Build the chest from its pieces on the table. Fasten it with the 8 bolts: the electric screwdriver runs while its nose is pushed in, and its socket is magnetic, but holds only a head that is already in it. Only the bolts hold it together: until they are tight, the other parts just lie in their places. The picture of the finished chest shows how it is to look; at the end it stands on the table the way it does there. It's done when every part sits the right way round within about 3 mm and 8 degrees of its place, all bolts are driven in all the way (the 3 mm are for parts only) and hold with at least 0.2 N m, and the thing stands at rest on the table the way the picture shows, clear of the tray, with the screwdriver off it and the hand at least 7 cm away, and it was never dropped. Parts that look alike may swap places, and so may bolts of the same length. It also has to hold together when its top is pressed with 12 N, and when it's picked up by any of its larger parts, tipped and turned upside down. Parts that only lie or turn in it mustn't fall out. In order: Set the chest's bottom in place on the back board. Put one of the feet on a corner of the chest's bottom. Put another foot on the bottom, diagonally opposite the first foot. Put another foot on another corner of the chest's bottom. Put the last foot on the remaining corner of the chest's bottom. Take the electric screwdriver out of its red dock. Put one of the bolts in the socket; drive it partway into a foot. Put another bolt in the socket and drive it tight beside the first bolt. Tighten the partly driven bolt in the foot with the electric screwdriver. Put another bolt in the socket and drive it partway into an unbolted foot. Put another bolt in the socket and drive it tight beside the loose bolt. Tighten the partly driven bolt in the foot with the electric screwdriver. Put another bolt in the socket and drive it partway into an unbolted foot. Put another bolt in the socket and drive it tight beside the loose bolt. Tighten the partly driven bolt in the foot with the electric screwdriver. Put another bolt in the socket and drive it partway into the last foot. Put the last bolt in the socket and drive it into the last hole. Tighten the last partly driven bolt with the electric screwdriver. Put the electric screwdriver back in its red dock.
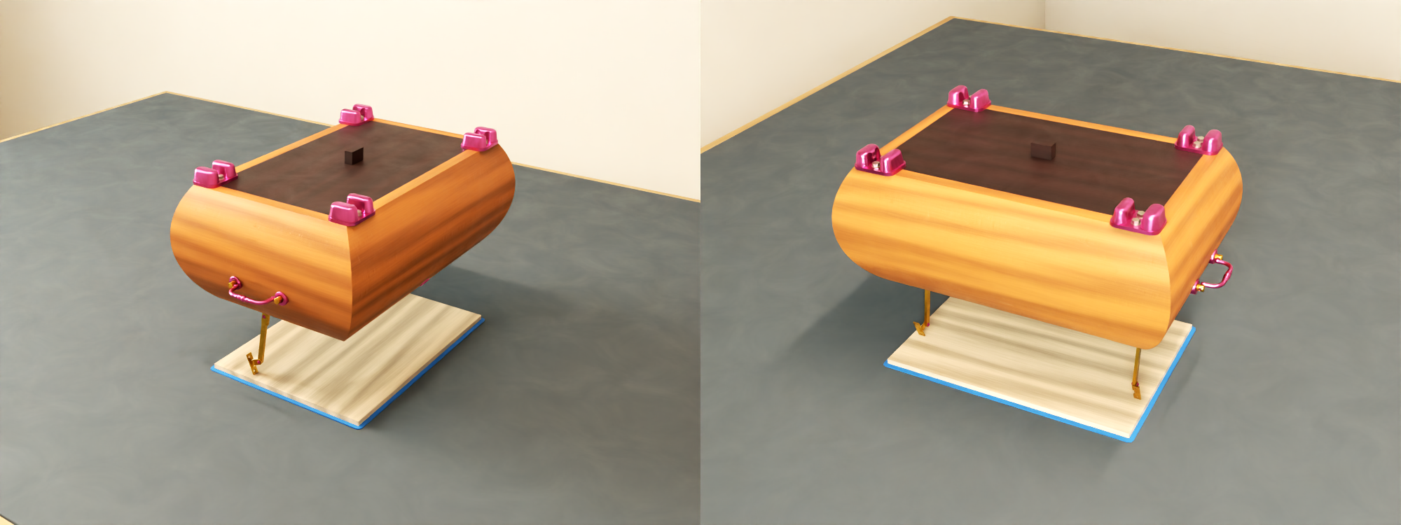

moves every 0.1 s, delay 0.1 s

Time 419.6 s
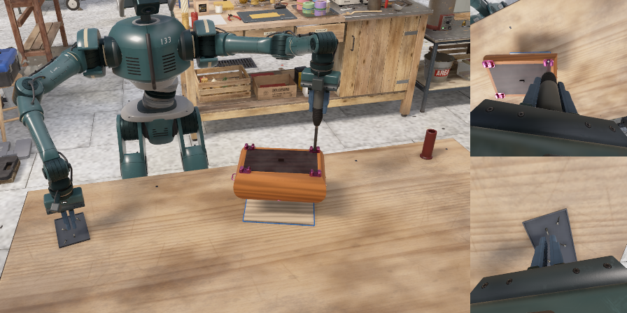C531 R363737538500600500406500467007e331646594 L560661582499600501593501464032e539631649

R502512499
R502514499
R501513500
R501510500
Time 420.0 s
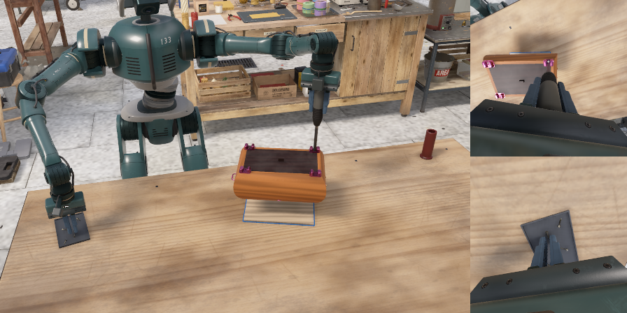C531 R363742537500600500406500467007e332649594 L560661582499600501593502464032e539631649

R501508499
R501505500
R500503500
L501507500
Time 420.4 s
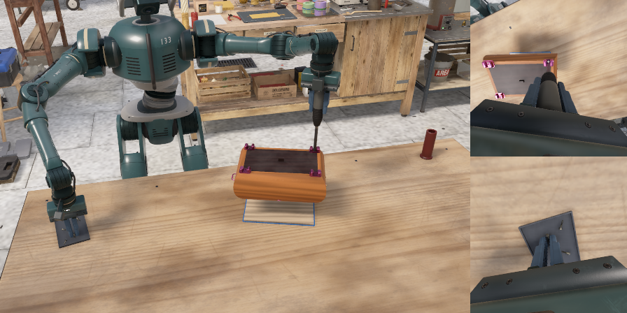C531 R363745538500600500406500467007e334651594 L560661582499600501593502464032e539631649

L501508500
R500501500500500501493
hold
hold
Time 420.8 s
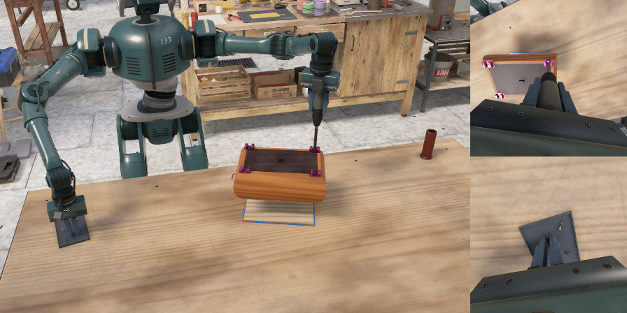C531 R363745538499600500406499467003e334651594 L560661582499600501593501464032e539631650

hold
hold
hold
L502508500
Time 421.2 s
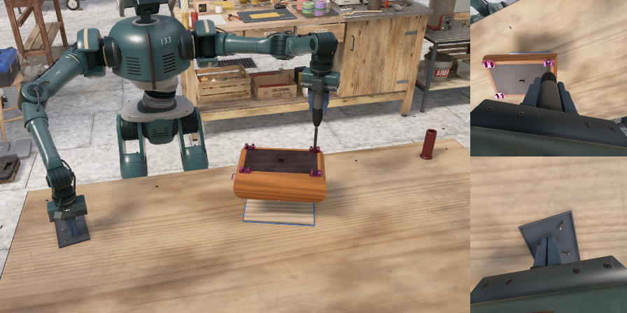C531 R363745538499600500406499467002e334651594 L560661582499600501593501464032e539631650

hold
hold
hold
hold
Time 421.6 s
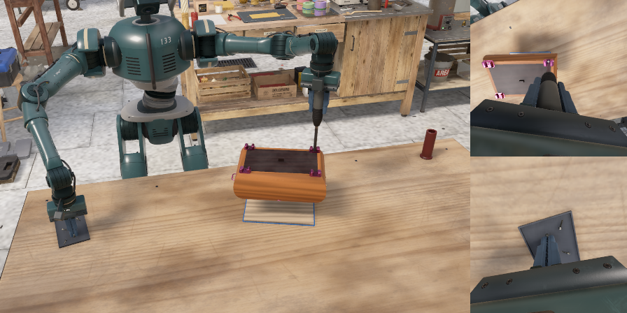C531 R363745538499600500406499467002e334651594 L560661582499600500593501464032e539631650

hold
hold
hold
hold
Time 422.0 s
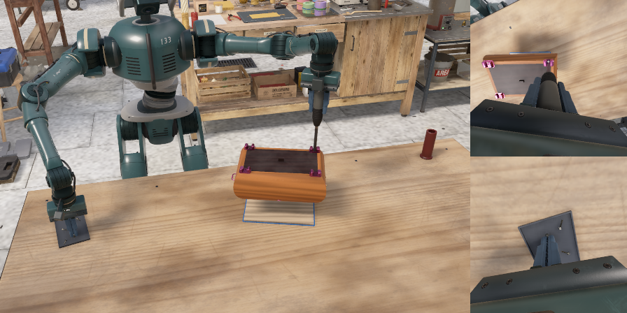C531 R363745538499600500406499467002e334651594 L560661582499600501593501464032e539631650

L501504500
L501499500
L501493501
L501488504
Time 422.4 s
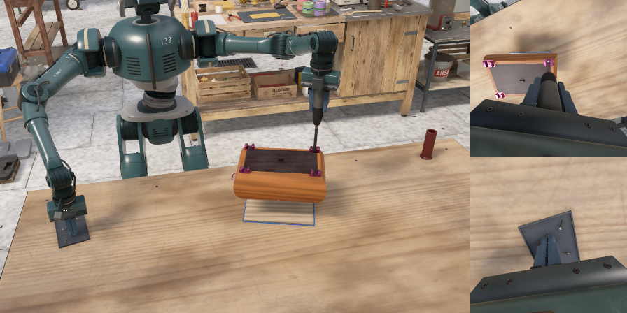C531 R363745538499600500406499467002e334651594 L560660582499600501593502464032e539631649

L501488506
L500495507
L500502504
hold
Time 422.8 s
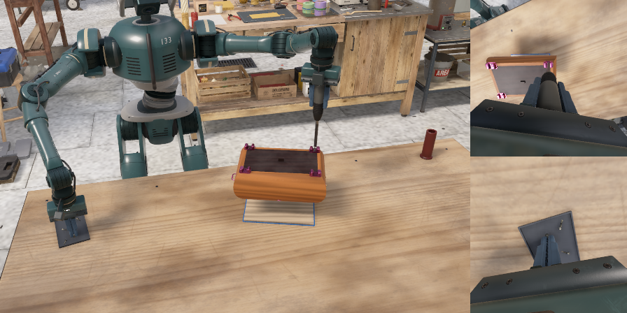C531 R363745538499600500406499467002e334651594 L560658584499600502593501464032e539630650

L500500500
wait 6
L500500500
L500503500
L500505500
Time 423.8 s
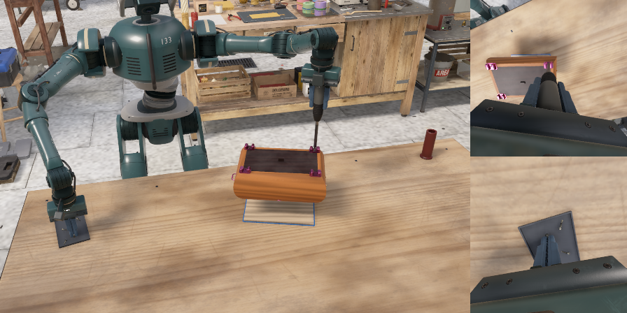C531 R363745538499600500406499467002e334651594 L560658584499600502593501464032e540630651

L500506500
L501508500
hold
hold
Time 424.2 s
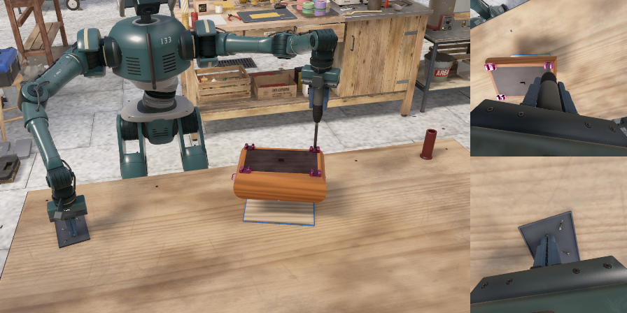C531 R363745538499600500406499467002e334651594 L560660584499600501593501464032e540631652

L501506501
L501507501
L502507500
hold
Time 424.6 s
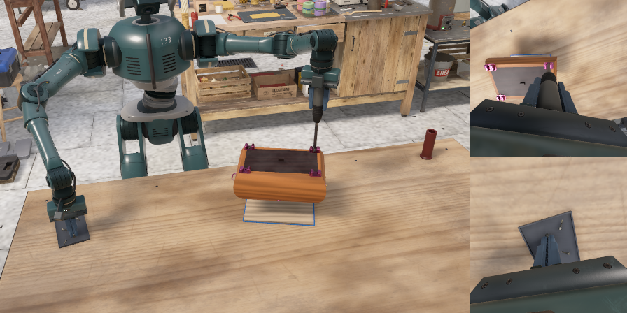C531 R363745538499600500406499467002e334651594 L560660584499600501593501464032e540631652

L501507500
L502508501
hold
hold
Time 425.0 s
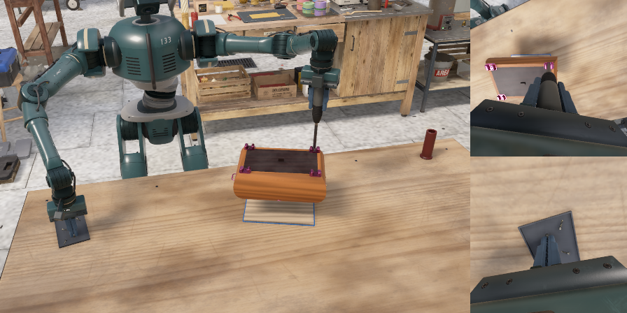C531 R363745538499600500406499467002e334651594 L560660585499600501593501464032e540631652

hold
hold
Le498519494
hold
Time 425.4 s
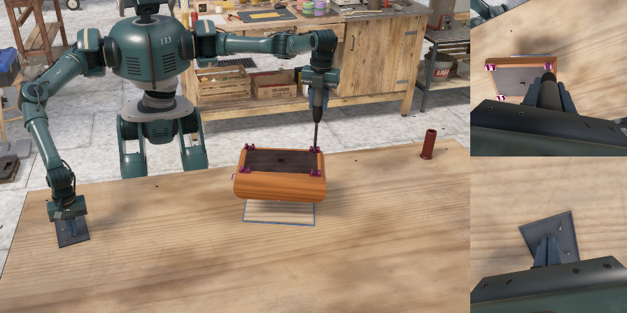C531 R363745538499600500406499467002e334651594 L560660584499600501593501464032e540631652

hold
hold
hold
L502507500
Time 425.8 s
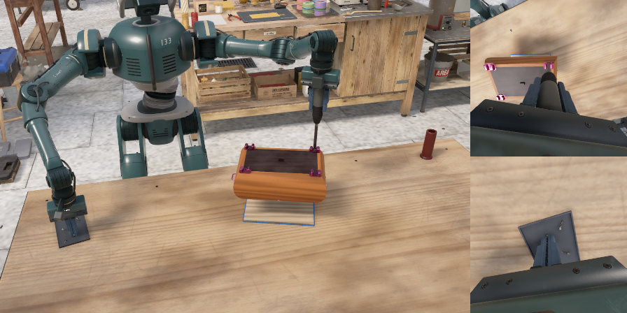C531 R363745538499600500406499467002e333651594 L560661584499600501593501464032e539636650

L502508500
L502507501
L502507501
L501508501
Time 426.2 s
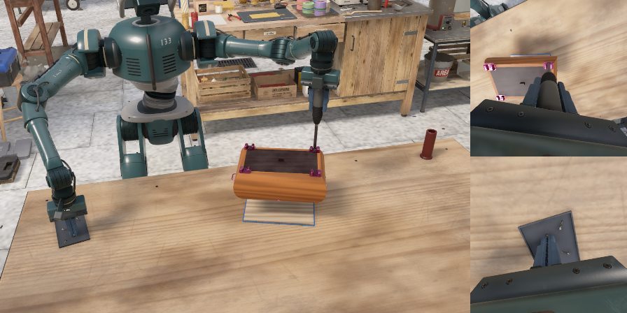C531 R363745538499600500406499467002e333651594 L560661584499600501593501464032e540636650

hold
L501508500
hold
hold
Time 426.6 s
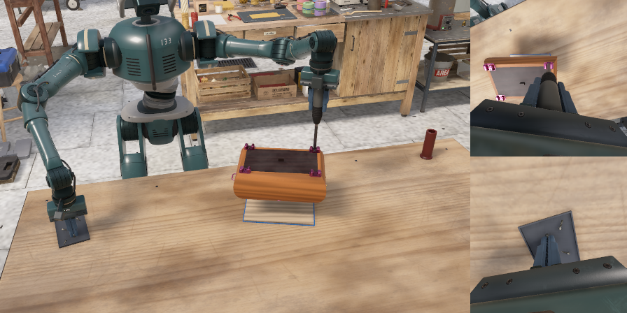C531 R363745538499600500406499467002e333651594 L560661584499600500593501464032e540636651

L502507500
hold
hold
Le499509498
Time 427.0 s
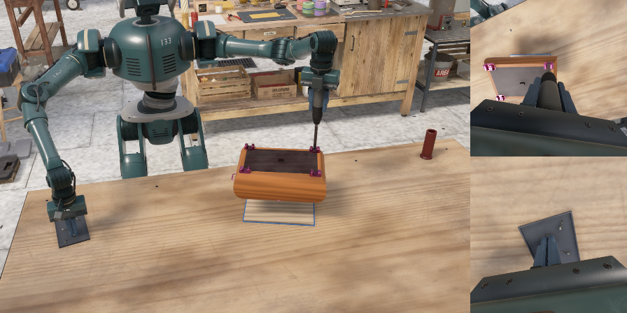C531 R363745538499600500406499467002e333651594 L560661584499600501593501464032e540636650

hold
L502508500
hold
hold
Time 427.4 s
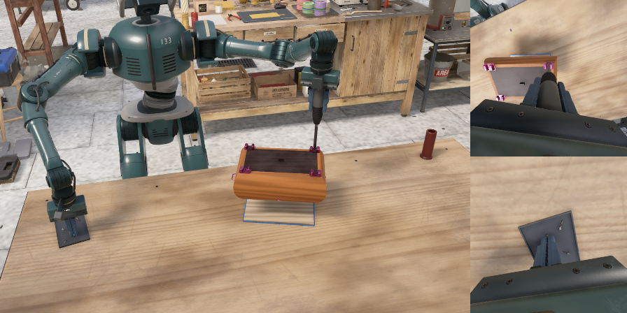C531 R363745538499600500406499467002e333651594 L560661584499600500593501464032e539638650

hold
hold
hold
hold
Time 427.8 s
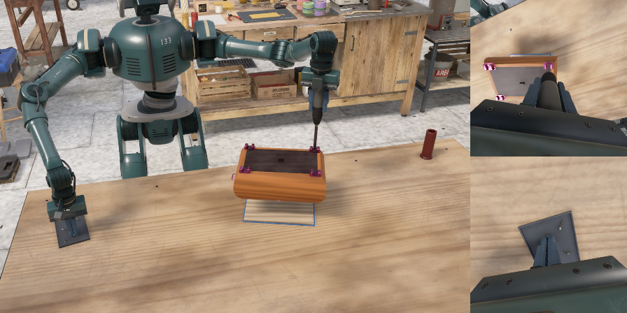C531 R363745538499600500406499467002e333651594 L560661584499600501594501465032e539638649

hold
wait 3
R501499499
R502492500501500499500
R507485501501498497500
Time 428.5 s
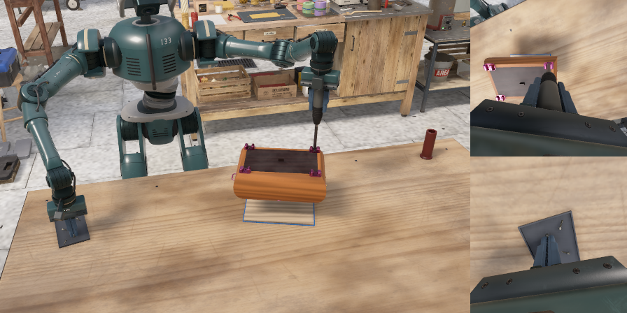C531 R363745538499600500406499467002e333651594 L560661584499600501593501464032e539638649

R519480506501492492500
R533479512502486487500
R542478516503484484500
R547478518503483482500
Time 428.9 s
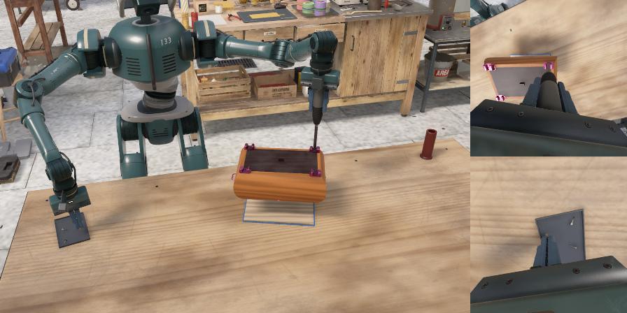C531 R370737540510599502410510457002e330648595 L560661584499600501593501464032e539638649

R548478518501482481500
R548478518499482481500e496501502 L502508500
R548479518498483481500
R548479518498484480500
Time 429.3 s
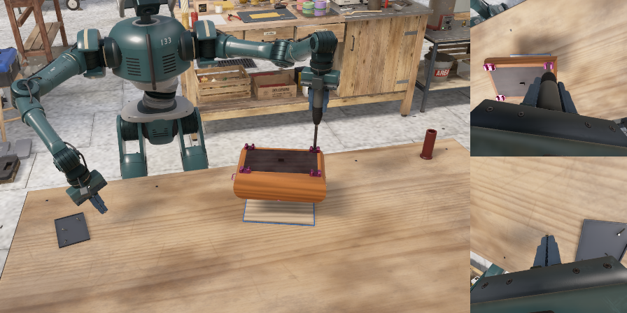C531 R390728548534594510430532436002e327648596 L560661584499600501593501464032e539638650

R549480518497484480500
R548479518496485480500
R547478517494486479500
R546477516493487479500
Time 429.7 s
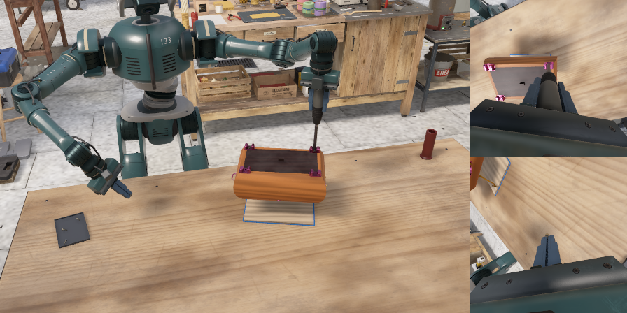C531 R411719556556581516458545421002e328652596 L560661584499600501593501464032e539638650

R547477516493487479500
R548477517492488479500e512516499
R549477516491489478500
R548477517490490478500
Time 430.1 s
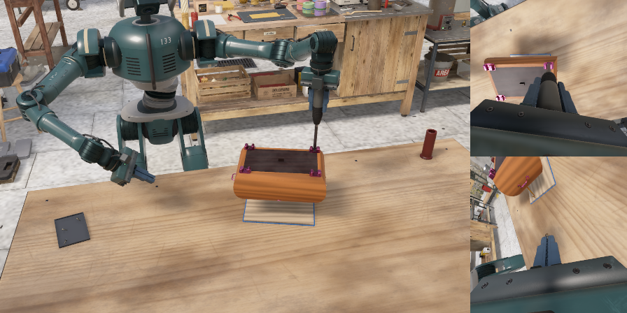C531 R430709563575563521488544411002e331658596 L560661584499600501593501464032e539637650

R548477516490491478500
R548476515489492478500
R547477515489493478500
R544479516489495478500
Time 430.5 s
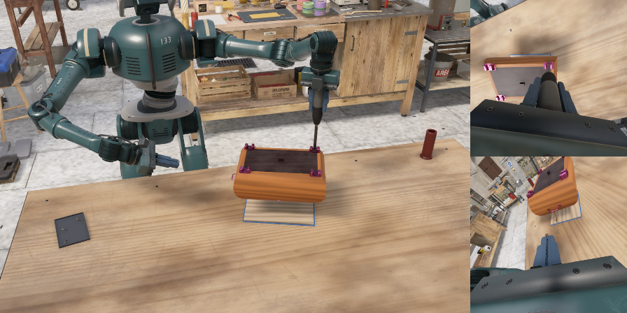C531 R451699570588539525514530405002e340668597 L560661584499600501593501464032e539637650

R541479515489496480500
R536480513490497482500
R527485509493499487500
R516492505496500491500
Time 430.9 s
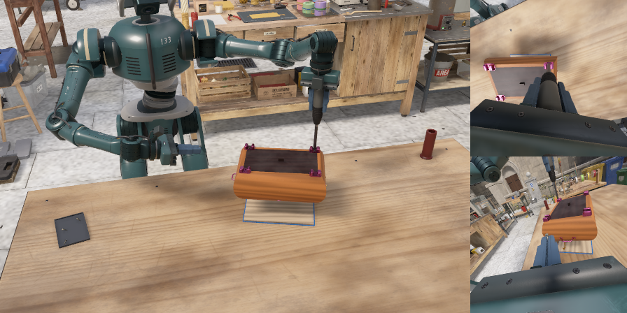C531 R468689576595516527526508404002e351678600 L560661584499600501593501464032e539637650

R509496503497500495500
R505498501
R503499501
R502500500500499500500
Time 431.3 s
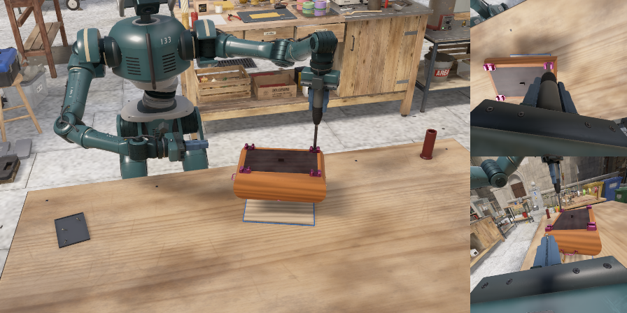C531 R473687578596509526526501404002e355681601 L560661584499600501593501464032e539637650

R501501500
R501501500500500500500
hold
hold
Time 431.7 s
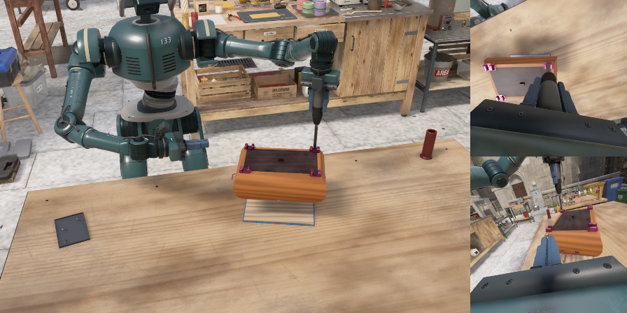C531 R473686578596509527527501404002e355681601 L560661584499600501593501464032e539637650

hold
hold
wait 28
L501506500
L501501500
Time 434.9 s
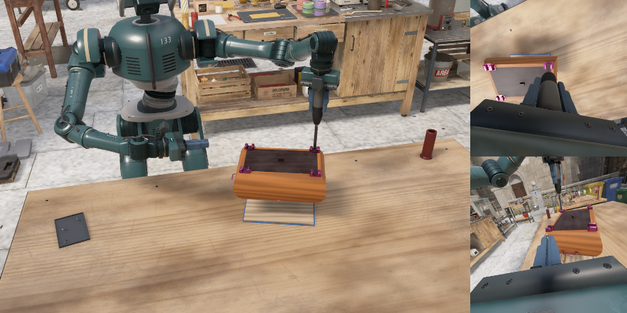C531 R473687579596509527527501404002e355681601 L560661584499600501593501464032e539637650

L501493500e499491500
L500485500e499483500
L491479500e499480502
L472479499e501483505
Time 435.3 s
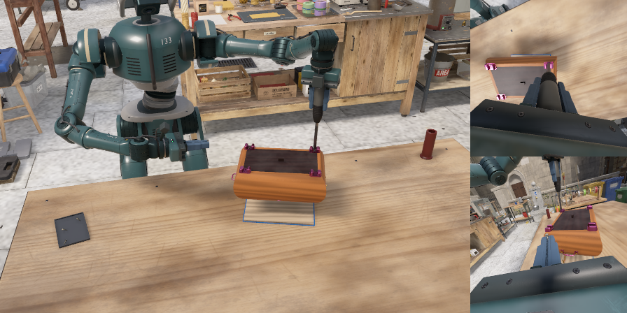C531 R473687578596509527527501404002e355681601 L561659584499600502593502464032e539634649

L457486498e502490506
L450490496e501493503
R500501500e499499498 L449492497
L448492497e496492497
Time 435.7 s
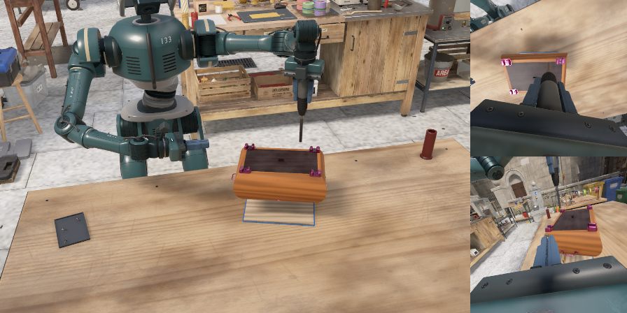C531 R473687578596509527527501404002e355681602 L545652583500600501593501464032e539629651

L448493497e495486497
L448490496e493479496
L448491497e490476494
L448491497e488474493
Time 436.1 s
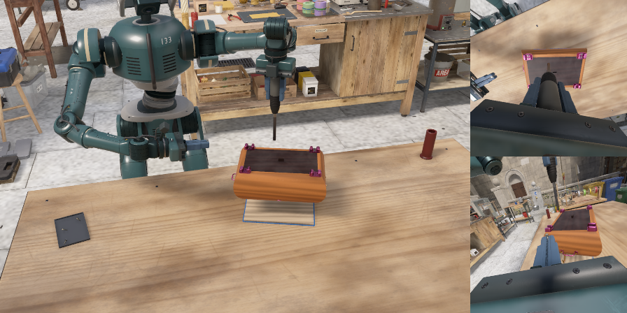C531 R473687578596509527527501404002e355681601 L524649582500600501593501464032e537624649

L447490497e485475491
L447490497
L448491497
L448491497e481488482
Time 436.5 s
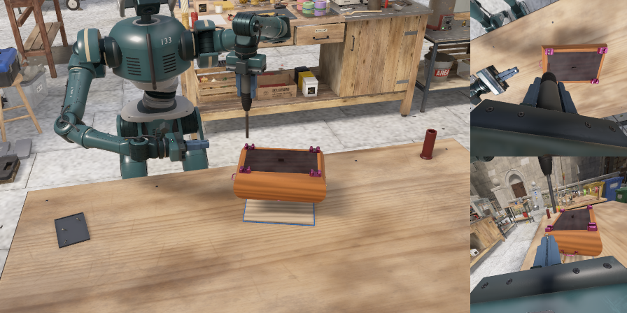C531 R473687578596509527527501404002e355681601 L502645580500600501593501464032e531614645

L450492498
L451492499
L459495498
L473498498
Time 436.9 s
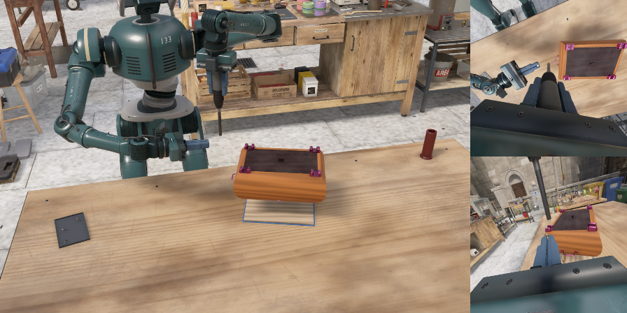C531 R473687578596509527527501404002e355681601 L480642579500600501593501464032e523610637

L486501499e493496497
L494501500
L497499500
L498499499
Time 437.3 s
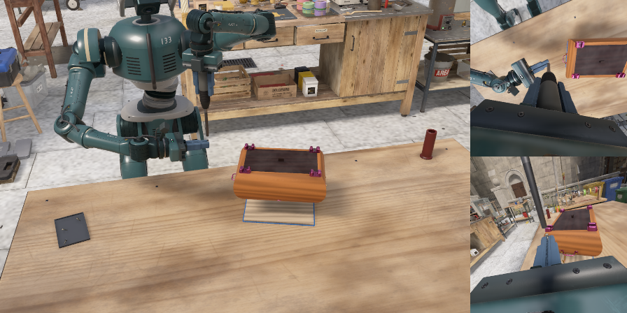C531 R473687578596509527527501404002e355681601 L472642578499600501593501464032e519608634

hold
hold
hold
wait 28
L501504501
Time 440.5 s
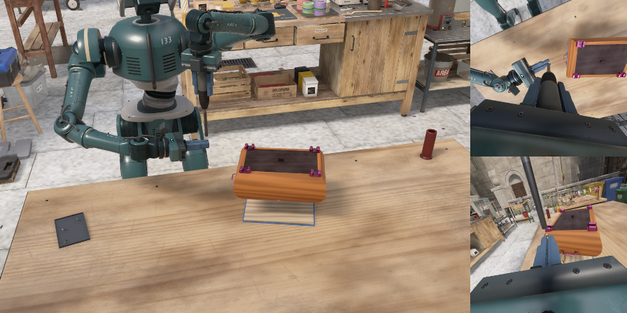C531 R473687578596509527527501404002e355681601 L472642578499600501593501464032e518608634

L502508501
L502509501
L501506500
L500505500
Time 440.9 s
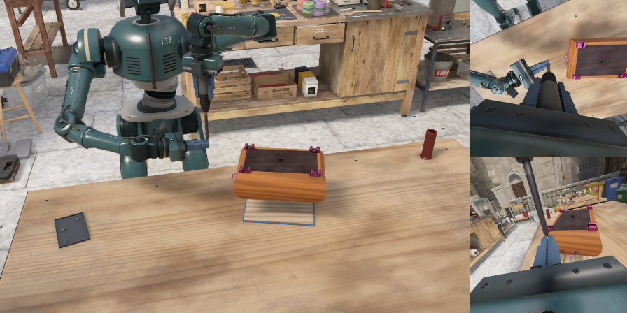C531 R473687578596509527527501404002e355681601 L472646578499600501593501464032e519609634

L499506500
L499507500
L499508500
L500507500
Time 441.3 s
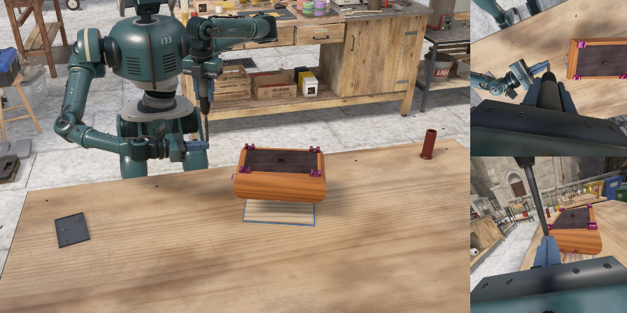C531 R473688578596510527527501404002e355681601 L472648578500600501593501464032e520610634

hold
L500504500
hold
L500500500
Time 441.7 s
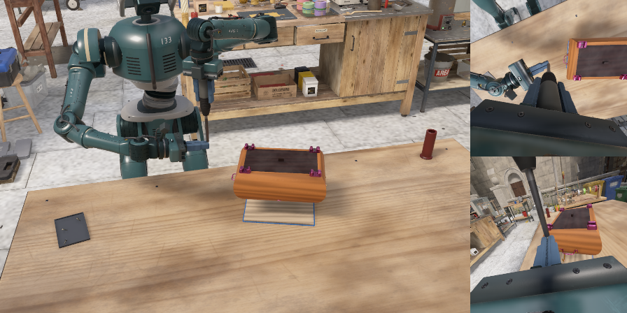C531 R473687578596510527527501404002e355681601 L472648578500600501593501464032e520611634

L500496500
L500496500
hold
hold
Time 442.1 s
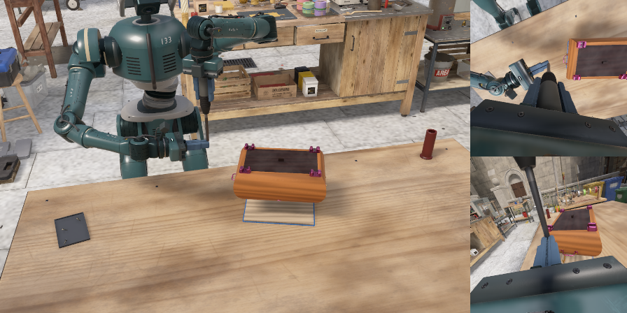C531 R473687578596509527527501404002e355681601 L472647578499600502593501464032e520610634

hold
hold
hold
hold
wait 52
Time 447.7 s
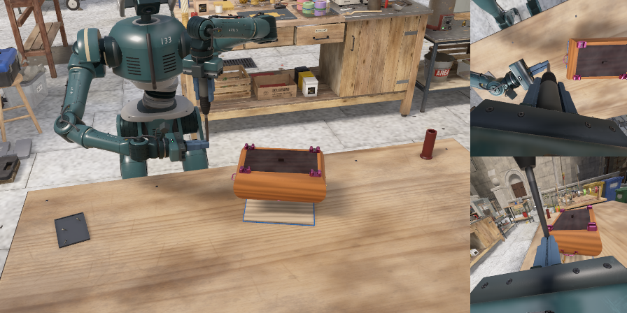C531 R473687578596509527527501404002e355681601 L472647578499600502593501464032e520611634

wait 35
R500500500500500500514
R500500500500500500506 L500499500
R500499500500500500507 L500498500
R499499500
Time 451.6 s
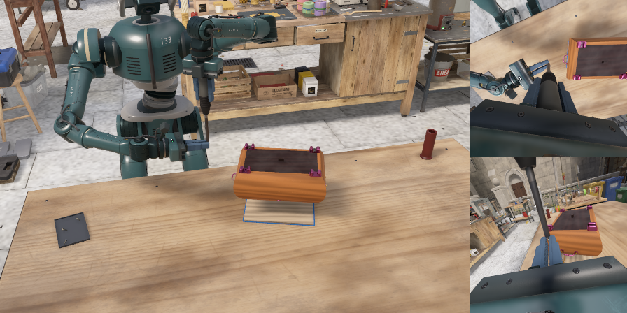C531 R473687578596509527527501404005e355681601 L472647578499600501593501464032e520611634

R495499499
R488499497
R480501494504500502500 L501498499
R471507491512502509500 L503494497
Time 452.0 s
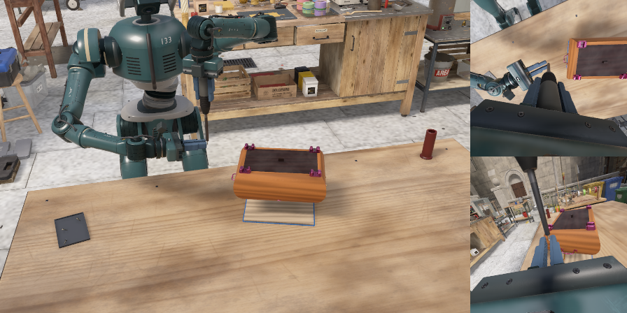C531 R470686577596509527527502404007e353681601 L472647578499600501593501464032e520611634

R466513489521504517500 L508493492
R463517490527506522500 L517497485
R462520490529508523500 L526504478
R462520489530510524500 L531508472
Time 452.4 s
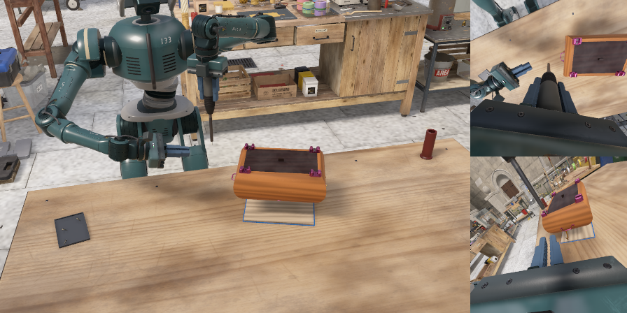C531 R455692573593525526515538409007e342673599 L478646574499600502593501464032e519611633

R462520489530512524500 L533508470e494505493
R461520489529514524500 L533508471
R460520489528515524500 L532507472
R460519488527517524500e486470498 L530508474
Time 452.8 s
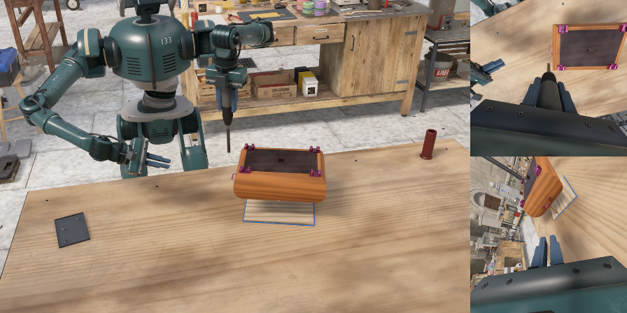C531 R439701569586546524480572433007e332662597 L492649562499600502593502464032e517613630

R460519488526520523500 L525508478
R460519488525522523500 L516506485
R460520488524523523500 L508504492
R460520487522525523500 L503502496
